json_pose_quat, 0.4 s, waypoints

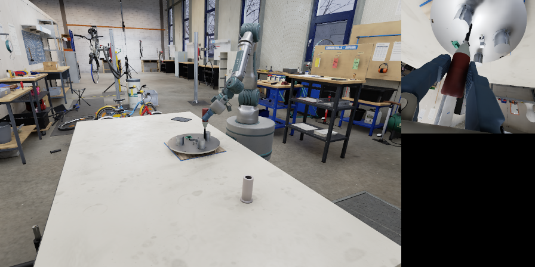R 426 152 180, 55 -31 -77, 49 87 0, 37. Base. Camera 941 1300 530, -37 -87 -33, -92 39 1
{"arm": {"position": [0.426, 0.152, 0.180], "rotation": [0.327, 0.240, 0.910, -0.086], "gripper": 0.037}, "base": [0.000, 0.000, 0.000]}

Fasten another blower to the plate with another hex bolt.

{"arm": {"position": [0.424, 0.152, 0.175], "rotation": [0.329, 0.241, 0.909, -0.087], "gripper": 0.027}}
